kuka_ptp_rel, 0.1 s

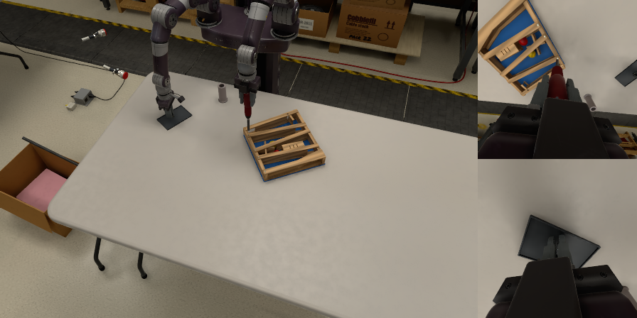R joints 12 57 23 84 0 15 72, 453 -273 15, 0 0 -100, -100 -9 0, 9. L joints -5 30 13 89 0 46 0, 506 150 263, 3 0 -100, -9 -100 0, 34. Torso joints 752. Base. Camera 1620 533 1372, -58 -23 -78, -32 95 -4

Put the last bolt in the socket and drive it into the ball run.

R: GRIP(5.7)
L: GRIP(24.6)
